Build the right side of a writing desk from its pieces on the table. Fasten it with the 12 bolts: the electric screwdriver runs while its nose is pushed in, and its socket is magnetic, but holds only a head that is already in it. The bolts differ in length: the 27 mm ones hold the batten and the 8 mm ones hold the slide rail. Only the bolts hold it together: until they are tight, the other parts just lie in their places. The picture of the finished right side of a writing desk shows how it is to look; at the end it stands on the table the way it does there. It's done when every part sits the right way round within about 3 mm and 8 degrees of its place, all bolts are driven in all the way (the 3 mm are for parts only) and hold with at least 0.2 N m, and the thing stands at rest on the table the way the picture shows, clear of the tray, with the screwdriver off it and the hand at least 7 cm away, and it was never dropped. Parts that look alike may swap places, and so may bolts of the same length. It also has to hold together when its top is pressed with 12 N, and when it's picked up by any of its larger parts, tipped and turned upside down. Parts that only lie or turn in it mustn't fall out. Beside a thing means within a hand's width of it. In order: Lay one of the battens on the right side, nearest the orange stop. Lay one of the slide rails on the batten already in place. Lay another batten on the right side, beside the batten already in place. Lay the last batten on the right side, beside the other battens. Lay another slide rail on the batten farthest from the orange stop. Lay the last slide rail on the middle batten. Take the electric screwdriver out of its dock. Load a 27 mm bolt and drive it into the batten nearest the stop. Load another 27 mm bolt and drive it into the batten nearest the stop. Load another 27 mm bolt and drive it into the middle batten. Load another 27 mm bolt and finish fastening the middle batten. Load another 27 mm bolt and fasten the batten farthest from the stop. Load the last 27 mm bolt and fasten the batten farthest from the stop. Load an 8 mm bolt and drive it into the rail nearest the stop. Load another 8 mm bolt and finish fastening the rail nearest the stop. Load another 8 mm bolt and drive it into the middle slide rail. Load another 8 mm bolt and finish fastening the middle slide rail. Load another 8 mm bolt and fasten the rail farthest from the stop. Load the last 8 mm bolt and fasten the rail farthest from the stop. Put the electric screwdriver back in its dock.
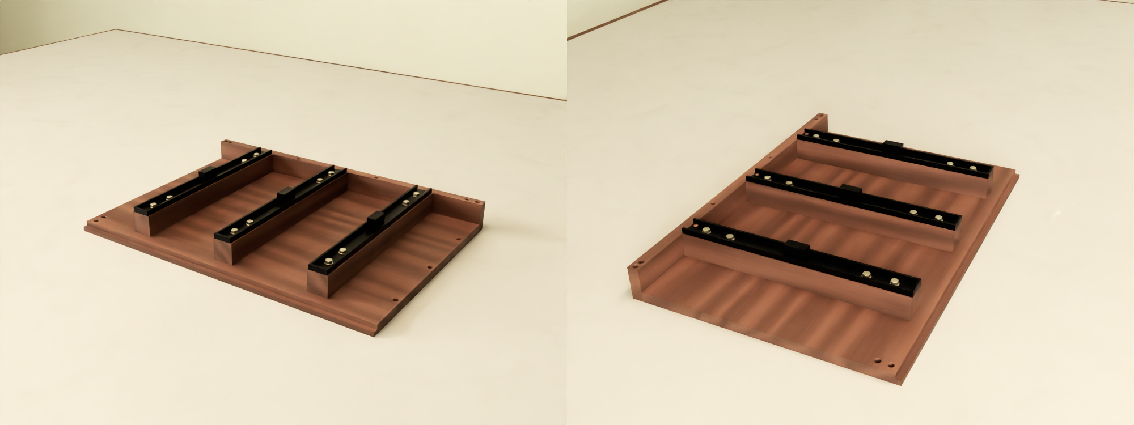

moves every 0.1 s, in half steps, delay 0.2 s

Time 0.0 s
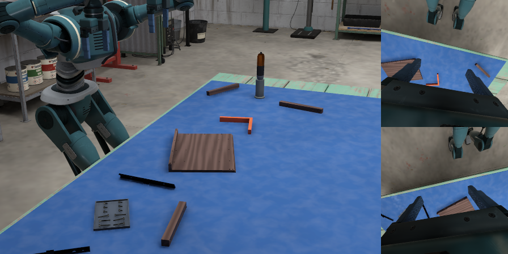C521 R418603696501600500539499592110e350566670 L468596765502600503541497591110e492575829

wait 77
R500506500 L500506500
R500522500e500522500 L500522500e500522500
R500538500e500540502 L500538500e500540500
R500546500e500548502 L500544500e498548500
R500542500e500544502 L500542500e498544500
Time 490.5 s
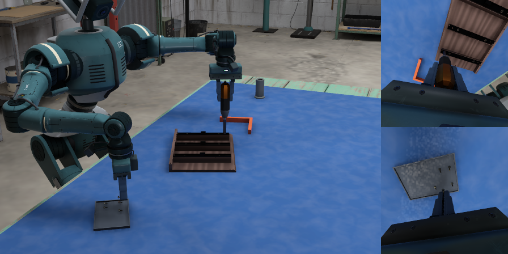C521 R452676571502600500482500598002e380621592 L532645687497600501400497497032e526610759

hold
hold
hold
hold
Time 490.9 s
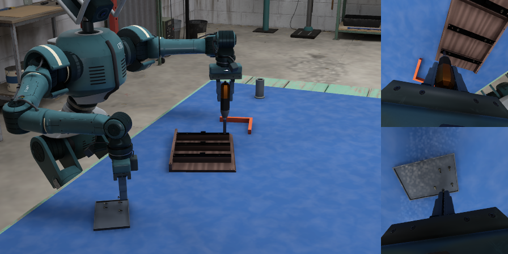C521 R452676571502600500482500598002e380622592 L532645687497600501400497497032e526611759

hold
hold
hold
hold
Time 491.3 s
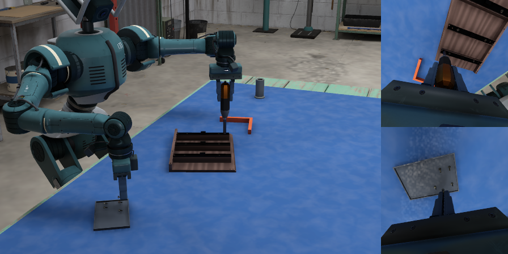C521 R452676571502600500482500598002e380622592 L532645687497600501400497497032e526611759

hold
hold
hold
hold
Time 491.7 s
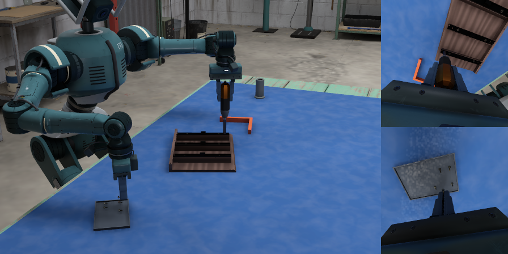C521 R452676571502600500482500598002e380622592 L532645687497600501400497497032e526611759

hold
hold
hold
hold
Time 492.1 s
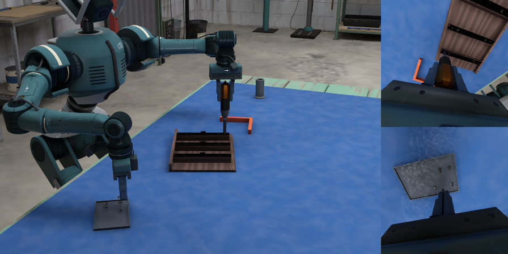C521 R452676571502600500482500598002e380622592 L532645687497600501400497497032e526611759

hold
hold
hold
hold
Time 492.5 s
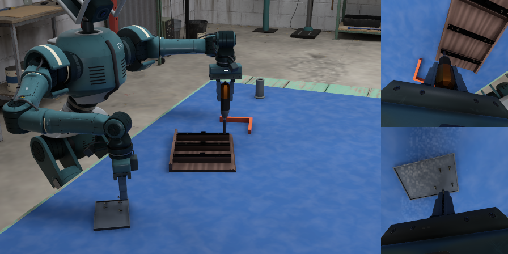C521 R452676571502600500482500598002e380622592 L532645687497600501400497497032e526611759

hold
hold
hold
hold
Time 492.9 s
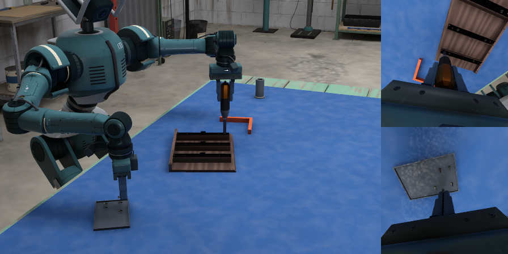C521 R452676571502600500482500598002e380622592 L532645687497600501400497497032e526611759

hold
hold
hold
hold
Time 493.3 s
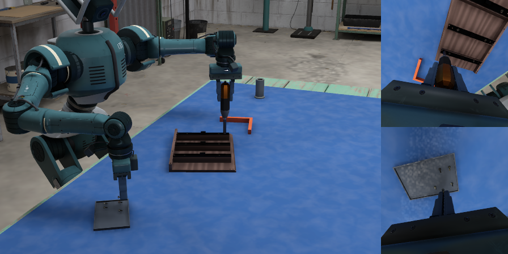C521 R452676571502600500482500598002e380622592 L532645687497600501400497497032e526611759

hold
R502500500500498500500
R503498504500488498500 L500508500
R506498509501476494500 L500504500500500500500e499492504
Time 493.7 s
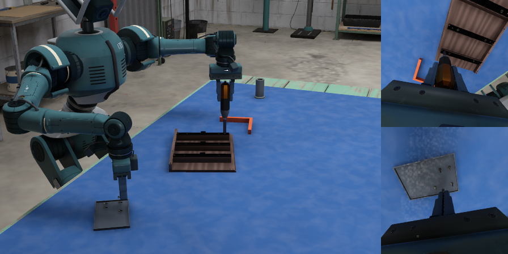C521 R452676571502600500482500598002e380622592 L532645687497600501400497497032e526611759

R507496515502456489500e484500499 L494502501499500494500
R507492519502438486500 L486500500500500488500e500484510
R510488525501424482500 L476502500498500478500e500476510
R513492528501418480500e478506500 L465508500499500470500e497472507
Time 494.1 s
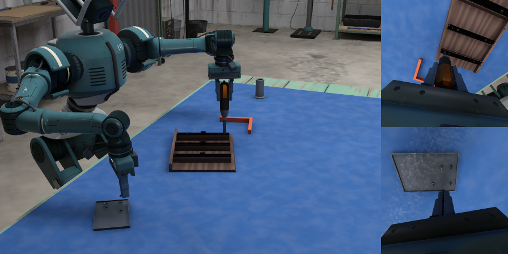C521 R453675573508600502457501590002e378623591 L531644687500600501400500497032e526610760

R513490528496414478500 L460510501500500465500
R511488527494414477500 L458512501500500464500
R513486526491416473500 L462510501498500468500e499478484
R511490529487416474500 L470510501498500476500e497470482
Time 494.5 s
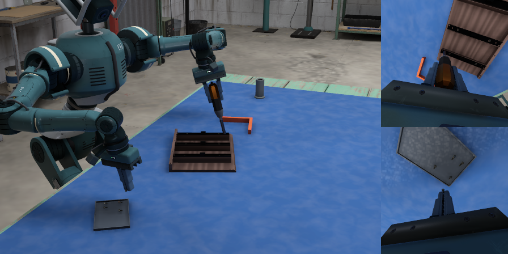C521 R455673579520597509413514548002e373622591 L523645688524597500403524497032e525605760

R513490528483416473500 L478502500500500486500e496470487
R513490526482418469500 L484492499501500494500e494474491
R511488527480420467500 L485476496500498500500e495470495
R511486527476420468500 L480468491496498503500
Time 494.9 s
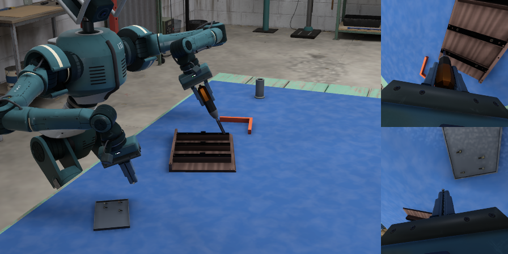C521 R458671584532593516407535486002e368622592 L516646688540592500408540497032e525599756

R511488527472422466500 L473468474490496512500
R513488528469422465500 L470472455485492521500
R513486528467424463500 L464474431479486530500
R511488529467426461500 L459478414474484537500e497504460
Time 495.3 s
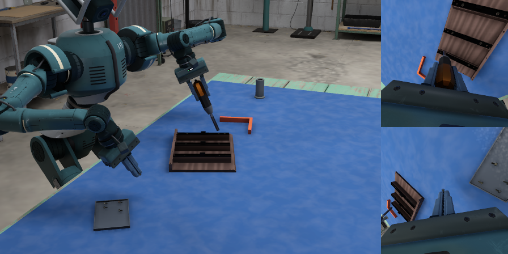C521 R461668590544587522444546431002e363624593 L512640684534594496406534492032e524595754

R511488527465430461500 L455480406470484540500
R509488527461432460500 L453476403470482540500
R509488529458434459500 L452474401473482543500
R511488527458438459500 L453474403477484545500
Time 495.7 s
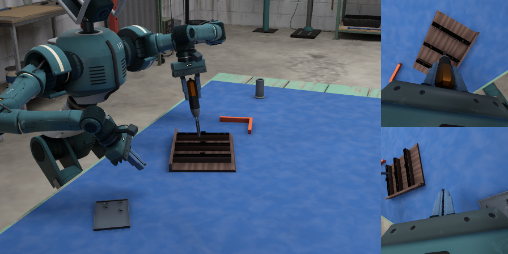C521 R464664596555579527504530405002e359625594 L502635665507598480403502477032e523596746

R511486527459442461500 L452474401480484546500
R510486523466452465500 L453474403482484546500
R507488519478468477500 L456476410484484545500
R506488513485482486500 L460480424484486539500
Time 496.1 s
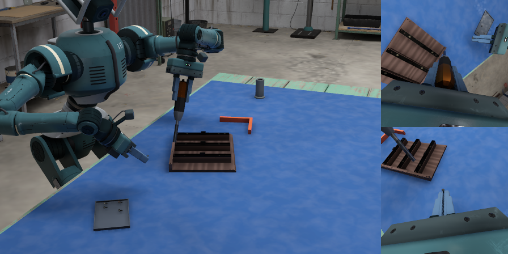C521 R467661602565569531550492414002e356627595 L491630644478591464412465467032e521601734

R504490510 L472488446488490526500
R501492506498498498500 L482496467493494516500
R500496502500498500500 L491500483495498507500
L495502493
